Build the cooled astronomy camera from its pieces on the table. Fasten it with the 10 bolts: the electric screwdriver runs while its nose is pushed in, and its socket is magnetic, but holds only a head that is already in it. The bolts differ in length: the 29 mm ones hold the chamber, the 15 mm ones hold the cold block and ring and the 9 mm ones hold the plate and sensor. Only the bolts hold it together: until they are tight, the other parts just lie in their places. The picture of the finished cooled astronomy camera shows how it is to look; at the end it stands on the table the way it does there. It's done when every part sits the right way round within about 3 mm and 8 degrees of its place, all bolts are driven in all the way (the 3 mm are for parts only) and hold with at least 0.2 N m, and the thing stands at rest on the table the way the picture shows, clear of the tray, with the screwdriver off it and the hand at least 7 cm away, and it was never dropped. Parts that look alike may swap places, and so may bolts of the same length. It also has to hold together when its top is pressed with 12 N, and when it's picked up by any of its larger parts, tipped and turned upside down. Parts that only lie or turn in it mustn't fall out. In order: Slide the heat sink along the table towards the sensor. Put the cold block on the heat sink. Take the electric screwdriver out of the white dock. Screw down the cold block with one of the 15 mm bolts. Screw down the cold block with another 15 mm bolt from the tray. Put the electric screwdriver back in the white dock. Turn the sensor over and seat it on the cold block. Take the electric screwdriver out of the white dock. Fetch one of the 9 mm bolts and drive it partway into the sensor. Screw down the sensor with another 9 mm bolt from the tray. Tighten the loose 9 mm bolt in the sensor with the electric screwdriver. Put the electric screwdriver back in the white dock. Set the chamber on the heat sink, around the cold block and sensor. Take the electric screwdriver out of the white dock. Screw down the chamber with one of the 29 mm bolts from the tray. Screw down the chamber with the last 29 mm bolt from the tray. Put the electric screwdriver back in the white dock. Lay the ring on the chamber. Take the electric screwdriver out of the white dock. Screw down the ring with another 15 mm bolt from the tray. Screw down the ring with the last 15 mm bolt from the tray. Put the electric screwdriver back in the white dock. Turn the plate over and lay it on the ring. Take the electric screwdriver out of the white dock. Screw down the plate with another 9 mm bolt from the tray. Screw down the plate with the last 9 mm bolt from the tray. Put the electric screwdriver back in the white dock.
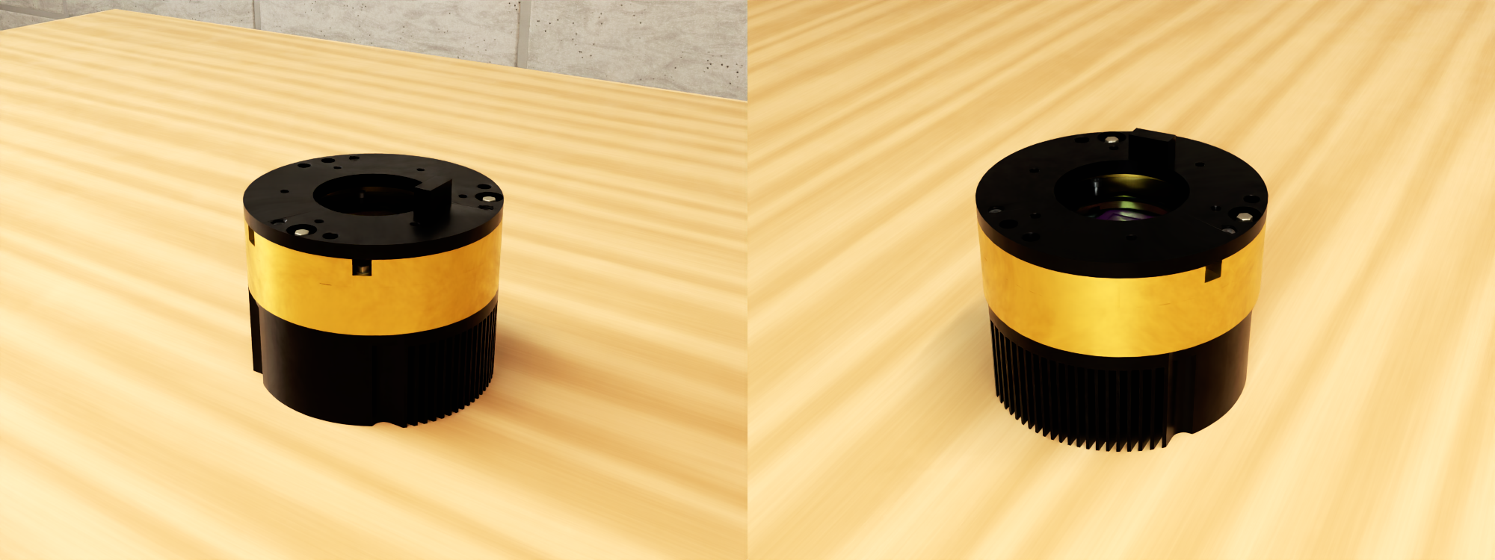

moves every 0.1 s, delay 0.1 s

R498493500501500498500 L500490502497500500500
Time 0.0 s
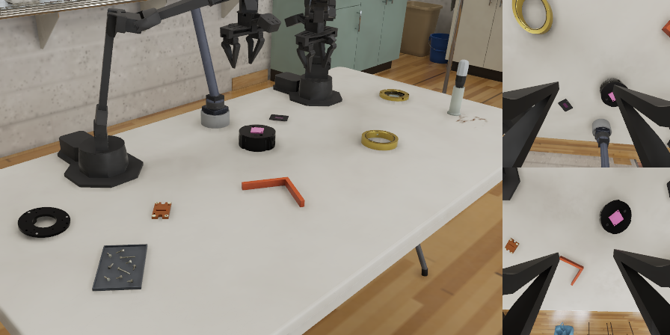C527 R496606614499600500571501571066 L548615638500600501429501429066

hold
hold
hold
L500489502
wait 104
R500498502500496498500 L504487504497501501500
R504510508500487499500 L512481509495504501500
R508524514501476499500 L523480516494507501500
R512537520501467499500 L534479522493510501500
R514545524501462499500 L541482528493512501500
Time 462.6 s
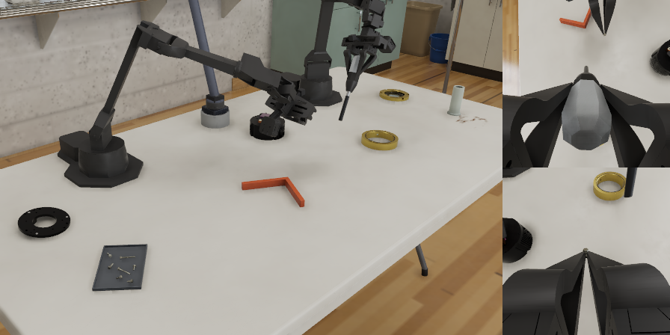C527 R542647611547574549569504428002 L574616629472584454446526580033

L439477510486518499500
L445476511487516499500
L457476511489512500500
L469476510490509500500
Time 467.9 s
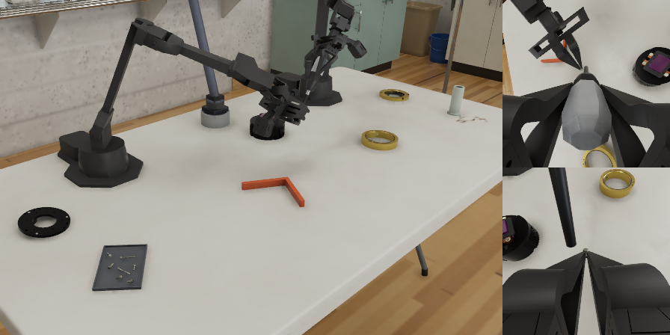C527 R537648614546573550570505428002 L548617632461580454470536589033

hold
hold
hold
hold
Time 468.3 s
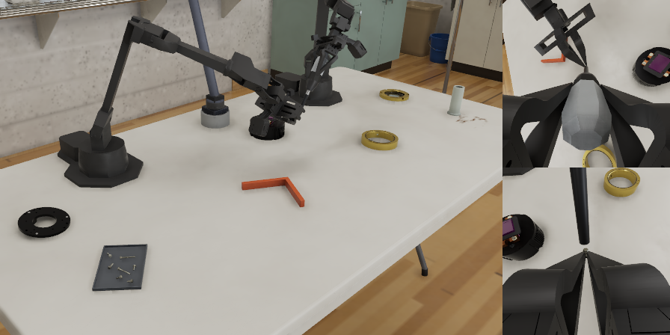C527 R534649616546573550569505428002 L548617632461580454470536589033

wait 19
R501477501
hold
hold
hold
R501476501
R502473502
R503470503
R503469504
hold
hold
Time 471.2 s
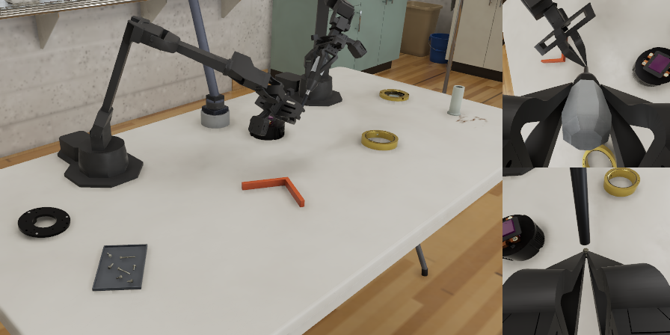C527 R534649616546573550569506428002 L548617632461580454470536588033

hold
R503472502
hold
hold
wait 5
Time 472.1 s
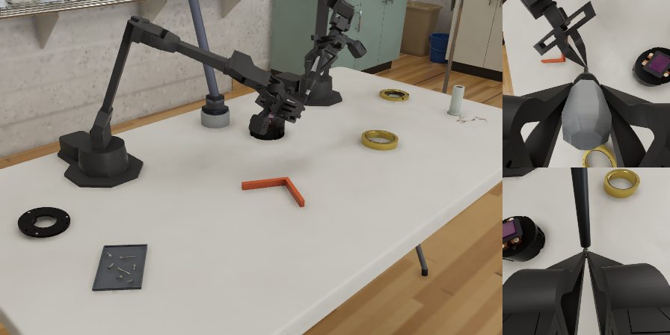C527 R534648616546573550569505428002 L548617632461580454470536588033

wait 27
R502477501
R502482499
R502486499
R502487498
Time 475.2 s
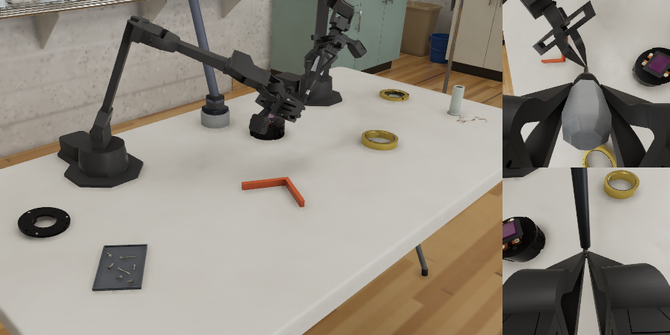C527 R535647617546573550570505428002 L548617632461580454470536588033

hold
hold
hold
hold
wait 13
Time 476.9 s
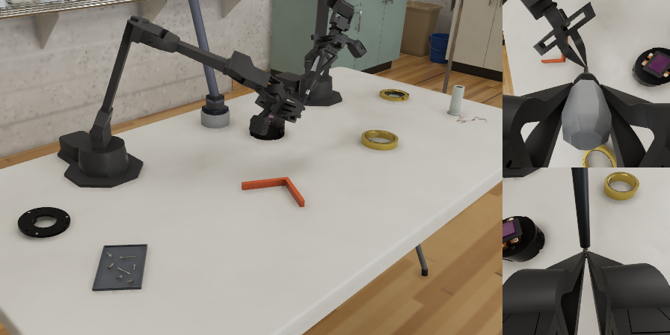C527 R535648616547572550570504429002 L548616632461580454470536588033

hold
hold
R502483500
R502478502
R502475502
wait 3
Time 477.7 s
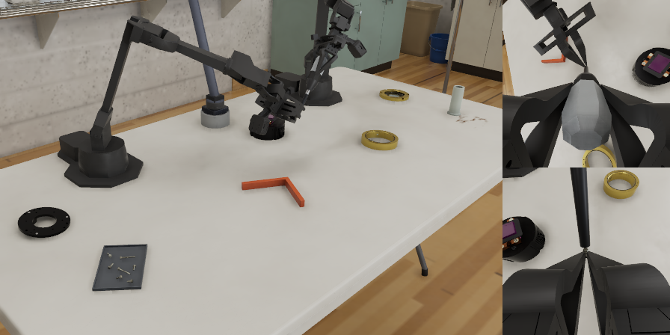C527 R535648616547573550569505428002 L548616632461580454470536588033

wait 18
R503476502
hold
hold
hold
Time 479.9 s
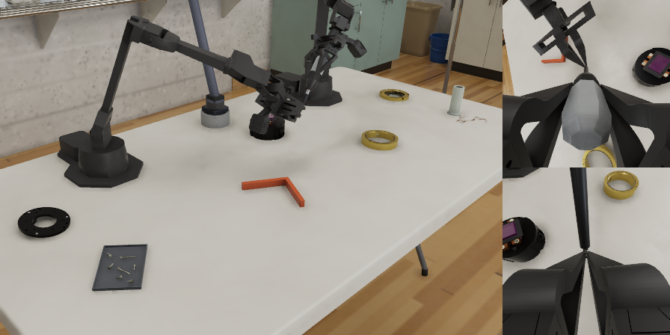C527 R535647617547573550569505428002 L548616632461580454470536588033

R503477502
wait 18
R503477502
R503476503
hold
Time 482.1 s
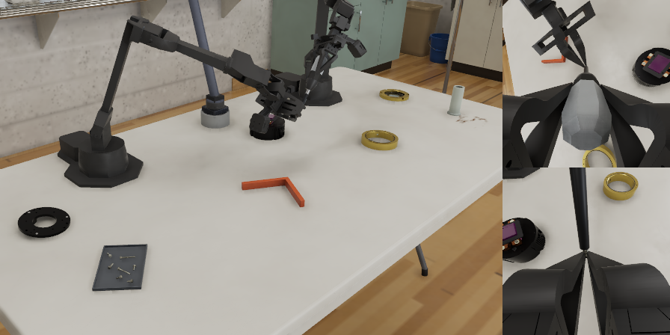C527 R535647617547573550569505428002 L548616632461580454470536588033

hold
hold
hold
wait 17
R502477503
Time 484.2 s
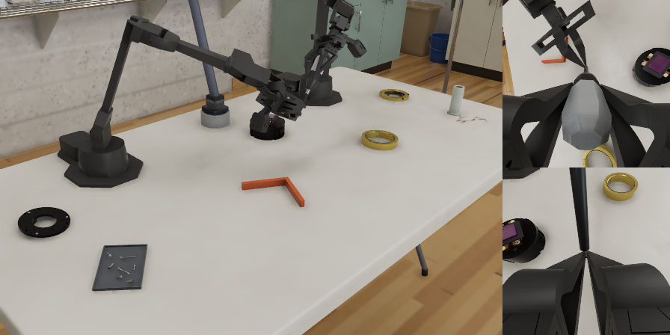C527 R535646617547573550569504428002 L548616632461580454470536588033

R503476504
R503475504
hold
L498477503498492506500
L498477503504482512500
L498477503509472518500
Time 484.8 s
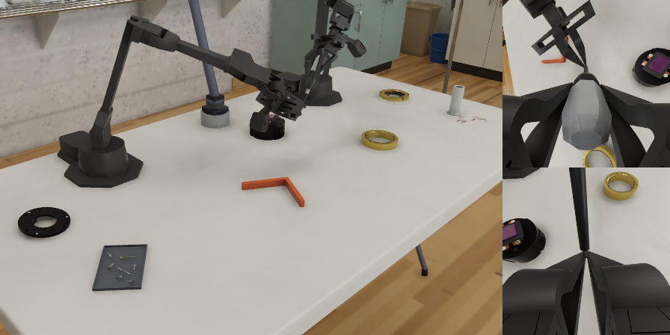C527 R535646617546573549569505428002 L548616632461579454469536588033

L498477503511467521500
L498477503512466521500
L497478503512466522500
L497478503512466521500
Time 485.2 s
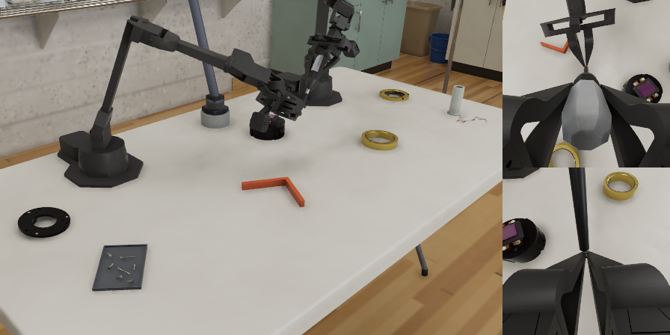C527 R535646617546573549569505428002 L548616632460579454435512575033

L498478503512466521500
L498478503512466521500
L498478503512466521500
L498478503508474517500
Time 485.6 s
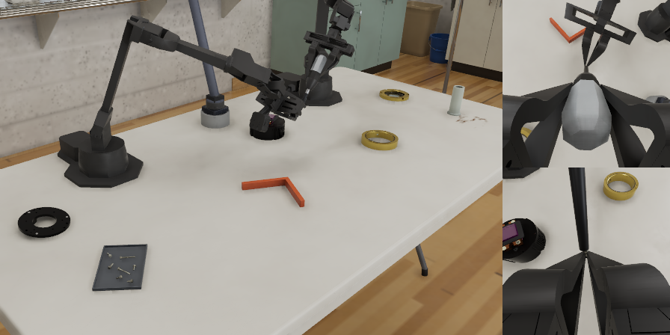C527 R535646617546574549569505428002 L548616632461579454412482544033

L498478503503484510500
hold
hold
hold
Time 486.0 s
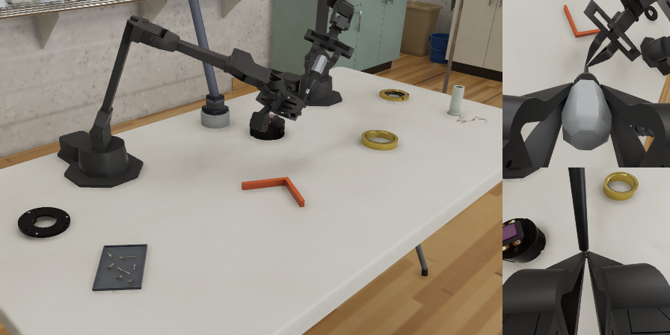C527 R535646617546574549569505428002 L548616632461580454408466519033

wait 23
R503476504
R502474505
R502473505 L498479503491507497500
L497479503486518490500
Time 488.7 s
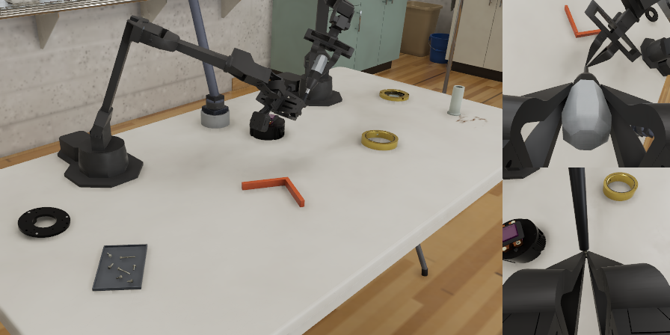C527 R535646617546573549569505428002 L548616632461580454408466519033

L497479503481527484500
R503473505501499494500 L497479503478532481500
L497479503478534480500
R503473504 L497479504477534480500
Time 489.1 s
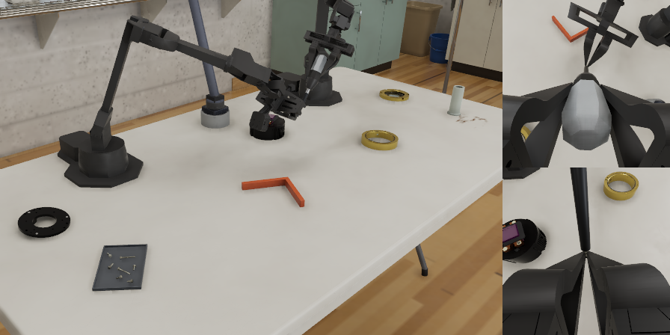C527 R535646617546574550569505428002 L548616632461579454414486549033

L497479504477534480500
L497479503477535480500
L497479503478535480500
R503473504 L497479503478534480500
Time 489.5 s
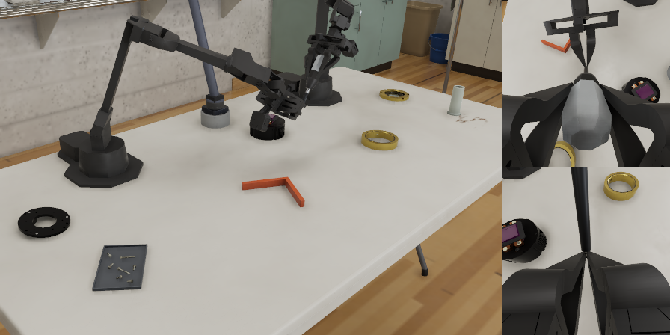C527 R535646617546574550569505428002 L548616632461579453440517579033

L497479503481527484500
L497479502486517490500
hold
hold
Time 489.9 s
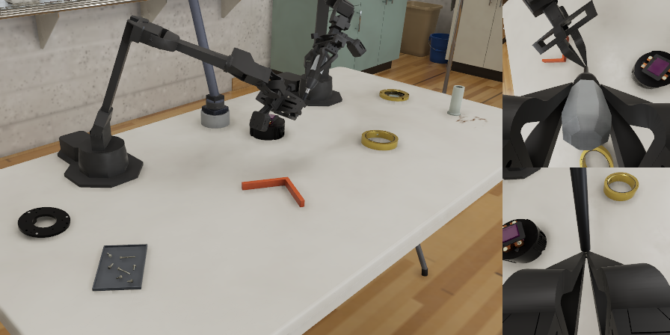C527 R535646617546573550569505428002 L548616632460579454469536588033

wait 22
R503474504
R503474503
R504474503 L497480502497496504500
L497480502503485510500
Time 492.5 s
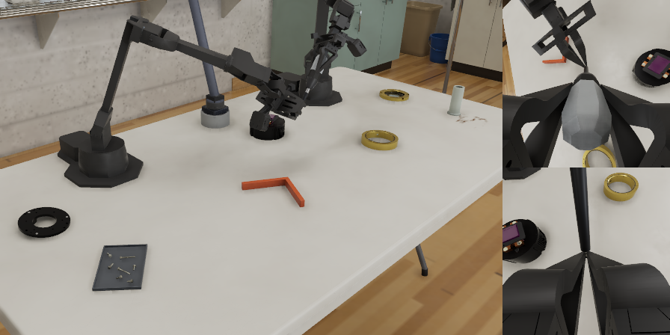C527 R535646617546573550569505428002 L548616632461579453470537588033

L497481502508475516500
L497481502511469520500
L497481502512467521500
R504475502 L497480502513466522500
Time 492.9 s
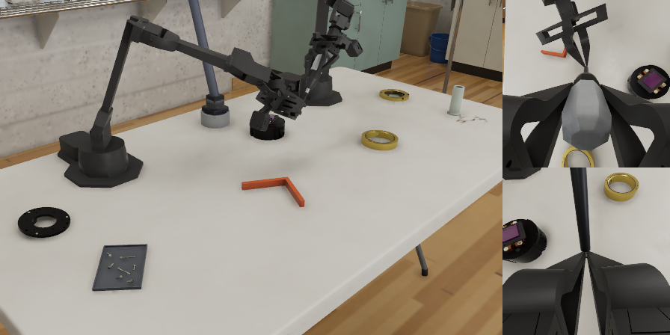C527 R535646617546573550570505428002 L548615632461579453447522582033

L497480502513466522500
L497481502513466522500
L497481502513466522500
L497481502513466522500
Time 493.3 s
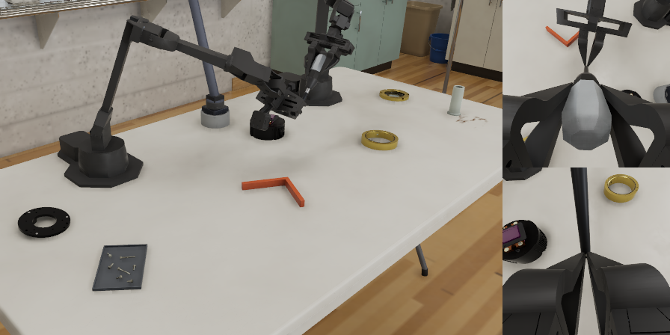C527 R535645617546573550570505429002 L548615632461579453417492556033

L497481502510471519500
L496481502505481512500
hold
L496481502497497503500
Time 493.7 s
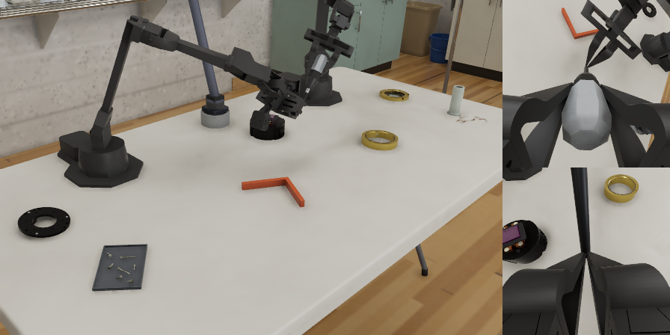C527 R535645617546573550570505429002 L548615632461579453408467522033

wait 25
R503477502
R503475502
R503473503 L496481502495502500500
L496481502493506498500
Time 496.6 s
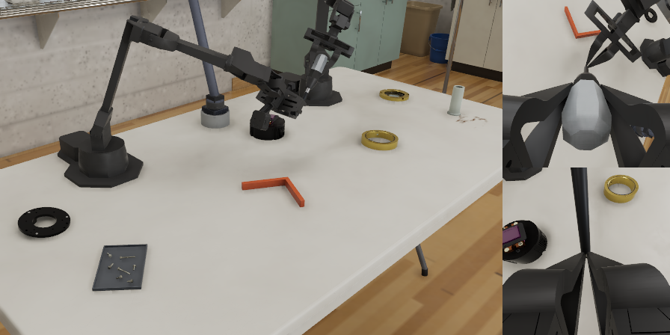C527 R535645617546573550570505428002 L548615632461579453408466519033

L496481502491509496500
R504476503 L496481502491508496500
R503478502501500494515 L496481502493505498500
R503479501
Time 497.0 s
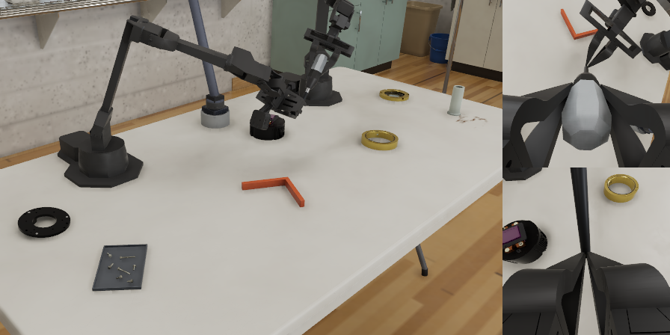C527 R535645617546573550570505428002 L548615632461579453408470527033

R502480501
R501481501
hold
hold
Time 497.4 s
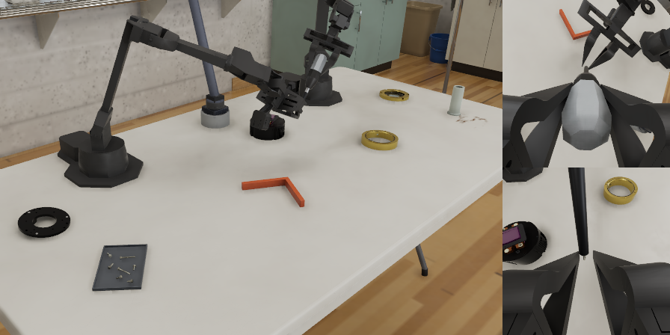C527 R535645617547572550570504429017 L548615632461579453408471528033

hold
hold
hold
hold
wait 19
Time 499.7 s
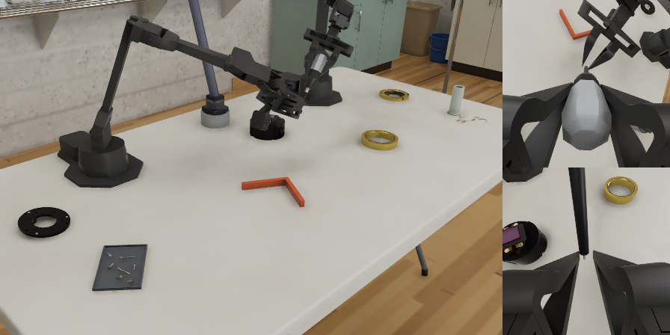C527 R535645617547572550570504429017 L548615632461579453408471528033

hold
hold
hold
hold
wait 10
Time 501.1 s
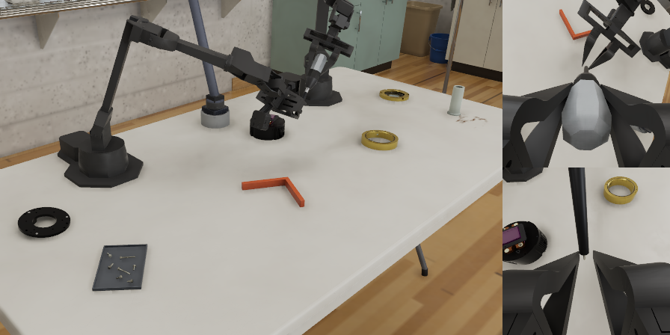C527 R535645617547572550570504429017 L548615632461579453408471528033

hold
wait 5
R500480499 L498481502
R496475494 L497478504494500500500
R492470487500501496514 L496477505494501500500
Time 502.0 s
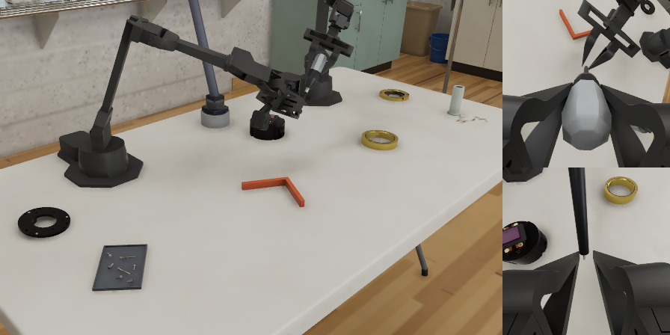C527 R535645617547572550570504429017 L548615632461579453408471528033

R490465477 L494482503495503499500
R491466467499502497500 L490487502496506497500
R497479454497504499500 L483489504496513493500
R502491443496507501500 L474491507496521489500
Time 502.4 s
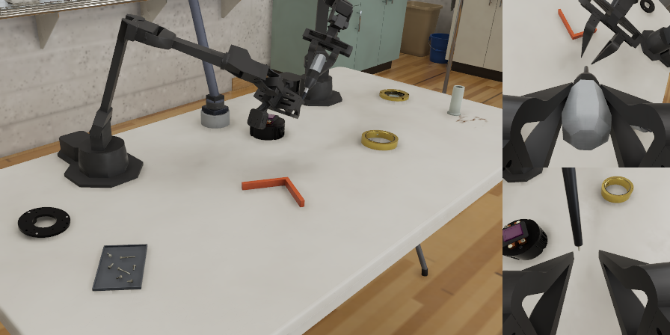C527 R533642612547573550569505428031 L547615633461580454409472530033

R504495434495508502500 L462494512496532483500
R504498428494509503500 L452496517497541479500
R501503425494510504500 L446496523497549476500
R499504423494510504500 L445496526497553475500
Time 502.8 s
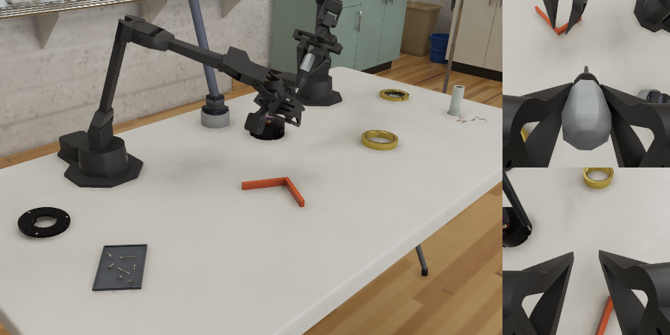C527 R533642594547577543564504423031 L538616636462585464418487556033

R495503423494510504500 L448495530497555474500
R492502423494510504500 L451494532497556474500
R490502425494510505500 L455492534498555475500
R488503427495511505500 L460492533499553477500
